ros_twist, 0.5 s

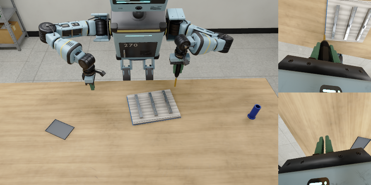R 415 -297 911, 0 0 -100, 100 -3 0, 7. L 380 232 1002, -2 1 -100, 0 -100 -1, 29. Base. Camera 1368 -46 1871, -68 3 -73, 4 100 0

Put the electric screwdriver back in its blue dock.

right_twist: {linear: {x: 0.000, y: 0.000, z: 0.000}, angular: {x: 0.00, y: 0.00, z: 0.00}}
right_gripper: {position: 0.009}
left_twist: {linear: {x: 0.000, y: 0.000, z: 0.000}, angular: {x: 0.00, y: 0.00, z: 0.00}}
left_gripper: {position: 0.000}
cmd_vel: {linear: {x: 0.037, y: 0.148}, angular: {z: 0.000}}
